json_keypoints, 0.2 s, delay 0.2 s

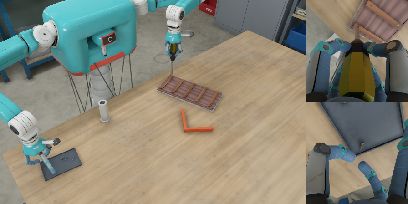R 407 -524 31, 0 0 -100, 14 -99 0, 11, tips 0 -13 111, 90 0 114, 0 12 111, -95 0 110. L 346 256 172, 0 0 -100, 100 8 0, 26, tips 0 21 120, 21 0 121, 0 -18 120, -19 0 120. Base. Camera 1157 -585 903, -55 48 -68, 66 75 0
{"right": {"points": [407.3, -524.1, 150.9, 405.1, -508.6, 30.9, 409.5, -539.7, 30.9], "thumb": [0.0, -12.6, 110.9], "index": [89.9, 0.0, 113.9], "middle": [0.0, 12.2, 111.5], "ring": [-94.8, 0.0, 109.9]}, "left": {"points": [346.1, 255.9, 291.9, 369.0, 257.8, 171.9, 322.7, 254.0, 171.9], "thumb": [0.0, 21.4, 120.5], "index": [21.0, 0.0, 121.4], "middle": [0.0, -18.4, 120.2], "ring": [-18.7, 0.0, 120.4]}, "base": [0.0, 0.0, 0.000]}

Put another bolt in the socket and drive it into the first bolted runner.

{"right": {"points": [407.5, -524.2, 150.9, 405.3, -508.7, 30.9, 409.7, -539.8, 30.9], "thumb": [0.0, -12.3, 111.3], "index": [94.2, 0.0, 110.1], "middle": [0.0, 12.4, 111.5], "ring": [-96.6, 0.0, 108.1]}, "left": {"points": [346.0, 255.7, 292.1, 361.6, 257.0, 172.1, 330.1, 254.5, 172.2], "thumb": [0.0, -2.7, 106.4], "index": [-18.0, 5.0, 90.4], "middle": [2.0, 14.5, 94.9], "ring": [16.3, 5.0, 92.4]}}
